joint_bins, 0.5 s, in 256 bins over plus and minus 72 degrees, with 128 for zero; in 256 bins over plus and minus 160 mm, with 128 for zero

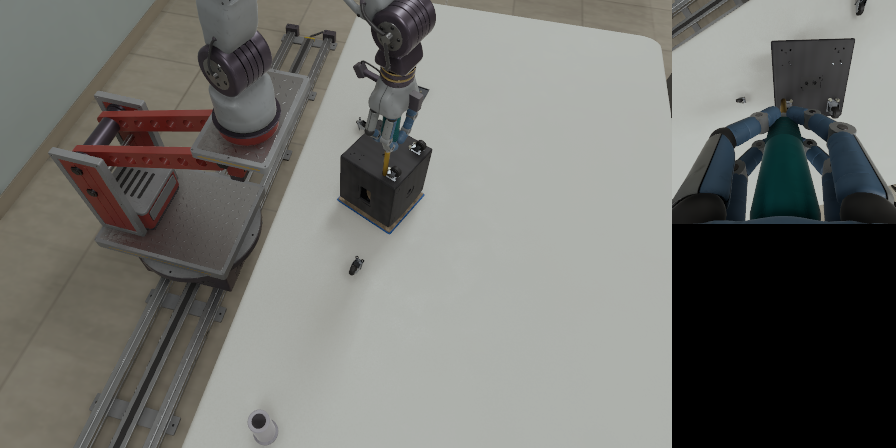R joints 21 4 116 1 60 -88, 691 -147 290, 1 1 -100, 39 92 1, 5, tips 19 -11 145, 18 11 145, -18 10 145, -18 -10 145. Torso joints 355. Base. Camera 773 -812 1001, -15 52 -84, 96 28 0

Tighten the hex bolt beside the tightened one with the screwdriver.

126 126 122 128 136 130 0 128 128 128 128 128 128 128 127 128 128 128 128 128 128 128 128
